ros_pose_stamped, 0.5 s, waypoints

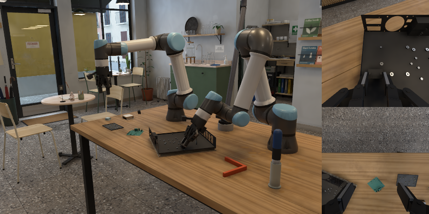R 673 -354 300, 0 0 -100, 0 -100 0, 85. L 453 96 57, 50 -26 -82, -46 -89 0, 30. Camera 1423 1109 567, -61 -76 -22, -78 63 -3
right_pose: {position: {x: 0.6727, y: -0.3536, z: 0.3004}, orientation: {x: -1.000, y: 0.000, z: -0.001, w: 0.000}}
right_gripper: {position: 0.0852}
left_pose: {position: {x: 0.4527, y: 0.0964, z: 0.0570}, orientation: {x: 0.928, y: -0.226, z: 0.288, w: 0.072}}
left_gripper: {position: 0.0297}

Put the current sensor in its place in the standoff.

left_pose: {position: {x: 0.4527, y: 0.0963, z: 0.0522}, orientation: {x: 0.927, y: -0.230, z: 0.288, w: 0.073}}
left_gripper: {position: 0.0187}
